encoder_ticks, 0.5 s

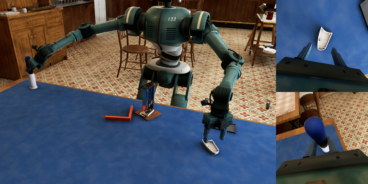R joints 58 67 -71 54 35 -68 93, 447 -758 134, 1 -76 -64, -100 -1 0, 34. L joints 61 42 -59 51 -114 85 -136, 564 420 63, 0 0 -100, -64 77 0, 67. Torso joints 401. Base. Camera 1423 456 670, -81 -37 -44, -42 91 1
2711,2811,1242,2662,2442,1269,3101,34,2738,2525,1381,2630,757,3011,500,67,401,0,0,2048

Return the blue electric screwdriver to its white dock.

2710,2810,1243,2659,2442,1271,3100,56,2738,2525,1381,2629,757,3011,500,67,401,0,0,2048
